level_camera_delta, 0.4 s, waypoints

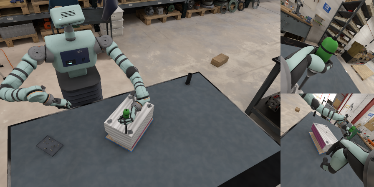R -393 854 748, 3 98 21, 100 -4 6, 5, tips 15 27 90, 15 52 91, 5 37 62. L -71 842 662, -92 22 -33, -36 -10 93, 0, tips 13 -35 103, 18 -39 103, 4 -38 102. Base. Camera 1151, 4 69 72, 100 -5 0

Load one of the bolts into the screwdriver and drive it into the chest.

R501500500500500500499t500501500i500500500m500500500 L500504500499500502500t506483493i498519488m500502499 B500500500
